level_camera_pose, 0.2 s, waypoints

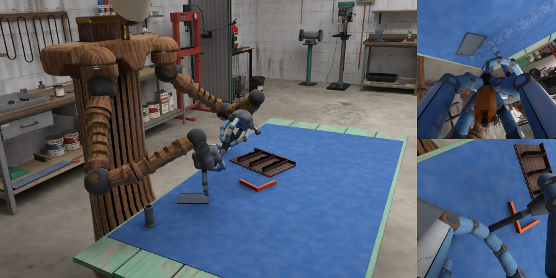R -1 725 1625, 22 77 60, 94 0 -34, 0, tips 0 -8 163, 118 0 176, 0 8 162, -119 0 175. L 75 624 1719, -54 61 -58, 83 26 -50, 25, tips 0 21 179, 21 0 178, 0 -24 179, -21 0 178. Base. Camera 866, -1 33 94, 100 3 0
R500681656522577560594500466000t500500500i500500500m500500500r500500500 L519656680446561442583526450025t500500500i500500500m500500500r500500500 B500500500

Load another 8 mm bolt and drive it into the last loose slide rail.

Rt500503498m500495497r499500500 L519656680446561442584539462009t503473483i471501482m499539473r529499482
